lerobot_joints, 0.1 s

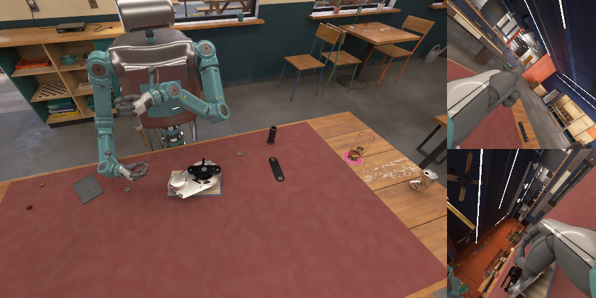R joints 5 17 -6 83 127 -57 -15, 438 -121 142, -9 98 19, 100 9 5, 0, tips 18 41 106, 19 53 108, 7 45 63. L joints 52 4 -50 118 20 -49 116, 431 -170 454, -8 -100 4, -100 9 3, 0, tips 65 -95 79, 22 -41 75, 5 -40 74. Torso joints 314. Base. Camera 1103 17 850, -67 21 -71, 29 96 1
{"right_j1.pos": 5.1, "right_j2.pos": 17.2, "right_j3.pos": -6.2, "right_j4.pos": 82.9, "right_j5.pos": 126.6, "right_j6.pos": -57.2, "right_j7.pos": -15.2, "right_grip.pos": 0, "right_thumb_x.pos": 18.1, "right_thumb_y.pos": 41.2, "right_thumb_z.pos": 105.6, "right_index_x.pos": 18.9, "right_index_y.pos": 53.0, "right_index_z.pos": 107.8, "right_middle_x.pos": 6.6, "right_middle_y.pos": 44.9, "right_middle_z.pos": 62.7, "left_j1.pos": 51.9, "left_j2.pos": 3.7, "left_j3.pos": -50.3, "left_j4.pos": 117.9, "left_j5.pos": 20.3, "left_j6.pos": -48.5, "left_j7.pos": 115.6, "left_grip.pos": 0, "left_thumb_x.pos": 65.3, "left_thumb_y.pos": -95.2, "left_thumb_z.pos": 79.2, "left_index_x.pos": 21.9, "left_index_y.pos": -41.1, "left_index_z.pos": 75.2, "left_middle_x.pos": 4.8, "left_middle_y.pos": -40.1, "left_middle_z.pos": 73.7, "t1.pos": 313.8, "forward.pos": 0.0, "left.pos": 0.0, "turn_left.pos": 0.0}

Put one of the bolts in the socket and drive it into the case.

{"right_j1.pos": 4.3, "right_j2.pos": 16.3, "right_j3.pos": -6.5, "right_j4.pos": 84.0, "right_j5.pos": 126.5, "right_j6.pos": -55.2, "right_j7.pos": -13.7, "right_grip.pos": 0, "right_thumb_x.pos": 18.9, "right_thumb_y.pos": 45.0, "right_thumb_z.pos": 104.4, "right_index_x.pos": 19.9, "right_index_y.pos": 46.9, "right_index_z.pos": 103.0, "right_middle_x.pos": 6.5, "right_middle_y.pos": 45.0, "right_middle_z.pos": 63.3, "left_j1.pos": 52.1, "left_j2.pos": 2.2, "left_j3.pos": -50.7, "left_j4.pos": 117.1, "left_j5.pos": 19.2, "left_j6.pos": -49.2, "left_j7.pos": 115.6, "left_grip.pos": 0, "left_thumb_x.pos": 63.9, "left_thumb_y.pos": -96.0, "left_thumb_z.pos": 79.3, "left_index_x.pos": 21.9, "left_index_y.pos": -41.1, "left_index_z.pos": 69.2, "left_middle_x.pos": 5.0, "left_middle_y.pos": -41.2, "left_middle_z.pos": 68.5, "t1.pos": 313.8, "forward.pos": 0.0, "left.pos": 0.0, "turn_left.pos": 0.0}
